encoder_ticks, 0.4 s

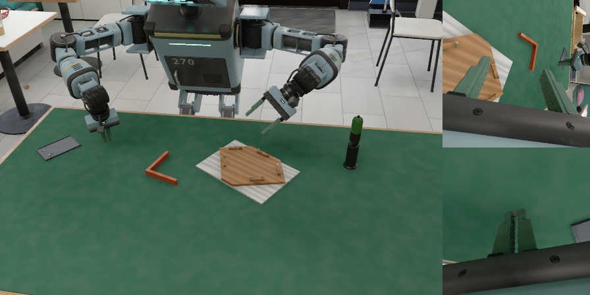R joints 128 42 -110 93 100 -86 14, 511 -261 824, -20 -8 -98, 57 -82 -5, 6. L joints 124 71 -90 93 -48 58 5, 575 317 984, 33 -72 -61, -26 -69 67, 69. Torso joints 352. Base. Camera 1770 449 1752, -79 -17 -59, -18 98 -4
3503,2521,798,3110,3188,1070,2204,6,3463,2852,1030,3104,1496,2706,2101,69,352,0,0,2048

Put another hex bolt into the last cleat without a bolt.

3505,2470,834,3239,3117,1187,2350,0,3461,2852,1029,3104,1497,2705,2099,69,353,0,0,2048
